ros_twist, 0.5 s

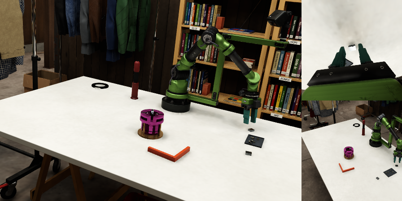R 46 433 49, 8 12 -99, -84 55 0, 41. Camera 1676 620 633, -86 -40 -32, -45 89 9

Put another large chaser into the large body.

twist: {linear: {x: 0.004, y: -0.002, z: -0.061}, angular: {x: 0.00, y: 0.00, z: 0.11}}
gripper: {position: 0.041}
